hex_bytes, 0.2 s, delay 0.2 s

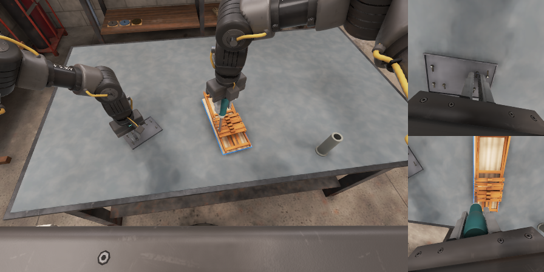R 64 490 421, -1 100 1, 86 0 50, 35. L -283 671 415, 0 100 0, -80 0 -60, 12. Base. Head 0 58. Camera 686, 0 85 53, 100 0 0

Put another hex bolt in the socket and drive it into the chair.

7FF7F8809800800800FFF800800800800800800E45800800800800800
